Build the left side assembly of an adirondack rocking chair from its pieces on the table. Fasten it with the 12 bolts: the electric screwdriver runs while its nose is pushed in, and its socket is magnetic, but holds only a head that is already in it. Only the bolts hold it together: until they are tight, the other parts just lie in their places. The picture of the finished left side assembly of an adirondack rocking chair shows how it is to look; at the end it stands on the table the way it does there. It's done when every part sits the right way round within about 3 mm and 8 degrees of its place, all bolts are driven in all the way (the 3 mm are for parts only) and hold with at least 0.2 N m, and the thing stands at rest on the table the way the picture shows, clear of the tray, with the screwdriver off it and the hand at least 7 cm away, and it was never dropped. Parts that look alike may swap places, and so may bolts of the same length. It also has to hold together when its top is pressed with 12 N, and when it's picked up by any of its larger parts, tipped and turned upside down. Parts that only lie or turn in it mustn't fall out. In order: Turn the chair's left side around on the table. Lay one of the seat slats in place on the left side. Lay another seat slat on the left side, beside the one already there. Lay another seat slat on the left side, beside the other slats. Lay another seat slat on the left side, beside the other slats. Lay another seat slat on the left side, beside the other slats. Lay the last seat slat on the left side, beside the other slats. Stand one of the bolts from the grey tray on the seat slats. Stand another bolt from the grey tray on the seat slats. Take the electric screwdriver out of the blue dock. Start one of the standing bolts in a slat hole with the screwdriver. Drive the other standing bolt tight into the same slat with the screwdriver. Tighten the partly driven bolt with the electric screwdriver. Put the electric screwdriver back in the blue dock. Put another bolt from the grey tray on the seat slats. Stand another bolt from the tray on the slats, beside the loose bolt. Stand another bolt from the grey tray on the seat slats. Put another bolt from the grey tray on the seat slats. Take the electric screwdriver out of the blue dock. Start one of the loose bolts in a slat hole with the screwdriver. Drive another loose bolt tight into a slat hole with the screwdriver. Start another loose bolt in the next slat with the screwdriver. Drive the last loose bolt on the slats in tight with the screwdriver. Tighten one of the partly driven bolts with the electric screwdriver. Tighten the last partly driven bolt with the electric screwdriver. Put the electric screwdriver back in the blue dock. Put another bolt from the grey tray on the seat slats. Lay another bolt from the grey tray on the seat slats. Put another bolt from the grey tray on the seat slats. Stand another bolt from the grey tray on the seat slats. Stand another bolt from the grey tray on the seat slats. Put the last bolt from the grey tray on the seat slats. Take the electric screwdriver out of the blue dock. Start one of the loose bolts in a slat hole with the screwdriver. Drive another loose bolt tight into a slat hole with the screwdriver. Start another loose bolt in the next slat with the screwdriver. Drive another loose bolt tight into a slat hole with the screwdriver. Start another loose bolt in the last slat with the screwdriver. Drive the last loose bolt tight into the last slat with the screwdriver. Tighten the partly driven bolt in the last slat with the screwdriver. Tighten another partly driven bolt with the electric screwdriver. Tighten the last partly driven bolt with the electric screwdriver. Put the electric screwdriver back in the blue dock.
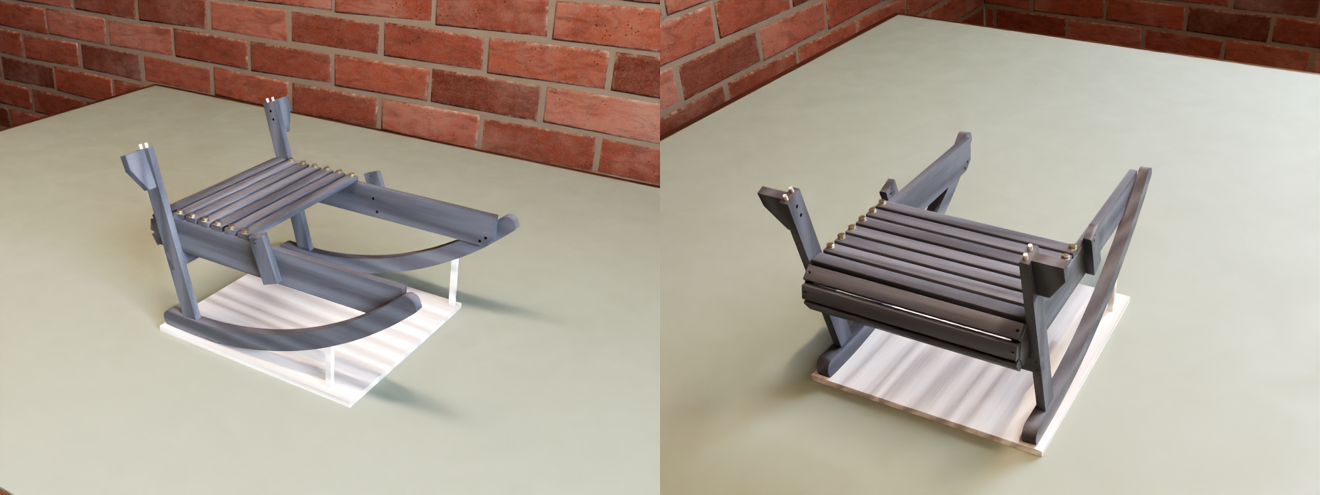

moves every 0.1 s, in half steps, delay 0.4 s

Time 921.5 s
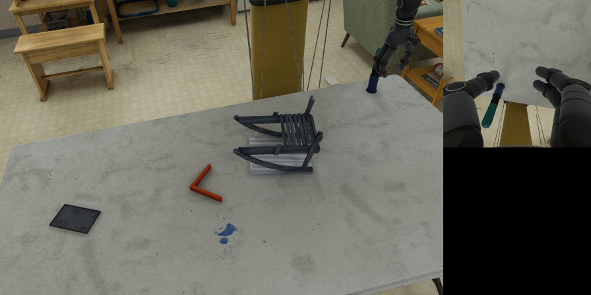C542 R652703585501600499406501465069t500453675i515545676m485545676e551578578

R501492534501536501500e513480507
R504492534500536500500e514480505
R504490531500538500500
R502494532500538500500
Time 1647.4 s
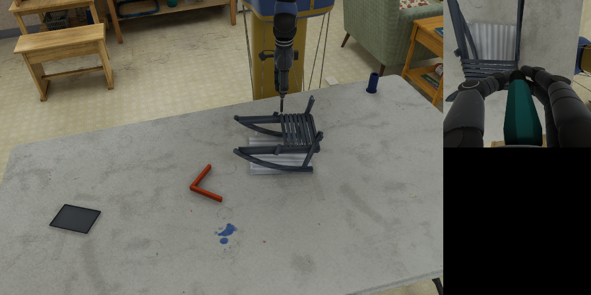C542 R541698550500600502502498600017t500477676i515516677m485519677e450577595

R502498504
R500500503
R500498503
hold
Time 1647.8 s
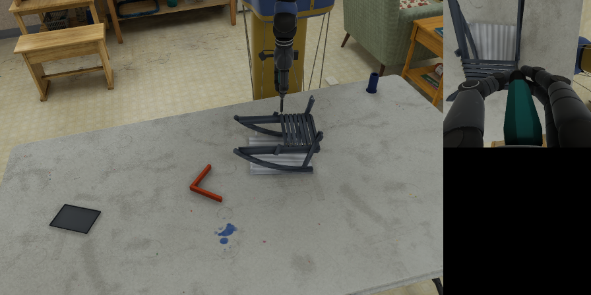C542 R540698550500600502502498600017t500477676i515516677m485519677e450576595

hold
hold
hold
hold
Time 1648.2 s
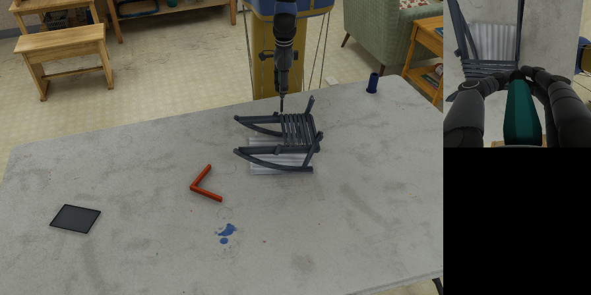C542 R540698550500600502502498600017t500477676i515516677m485519677e450576595

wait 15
R500494500
hold
hold
hold
hold
R503496503
R503498503
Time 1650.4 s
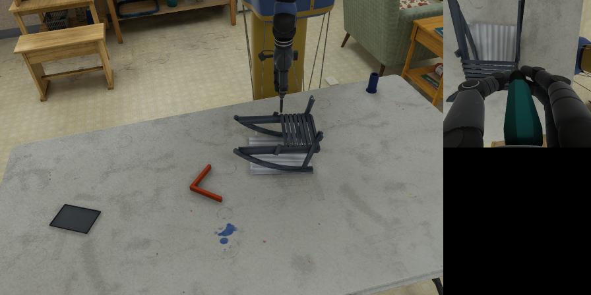C542 R540698549500600502502498600017t500477676i515516677m485519677e450576595

hold
R500498503
hold
hold
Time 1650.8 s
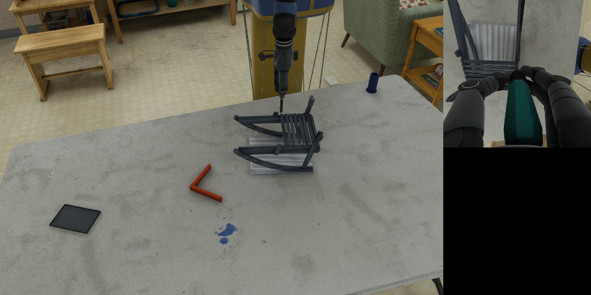C542 R540698549500600502502498600017t500477676i515516677m485519677e450576595

hold
hold
hold
hold
hold
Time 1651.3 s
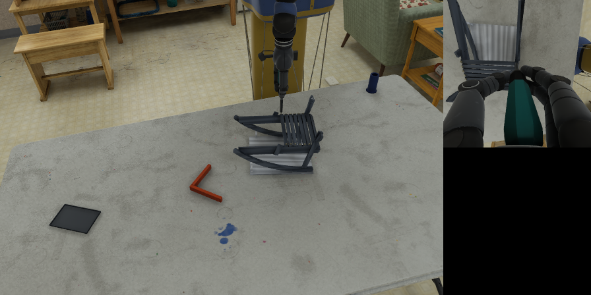C542 R540698549500600502502498600017t500477676i515516677m485519677e450576595

hold
hold
hold
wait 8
R503496503
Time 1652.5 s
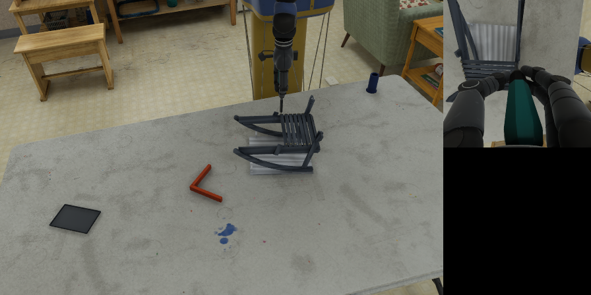C542 R540698549500600502502498600017t500477676i515516677m485519677e450576595

R503494503
hold
hold
R501496501
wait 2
R503498503
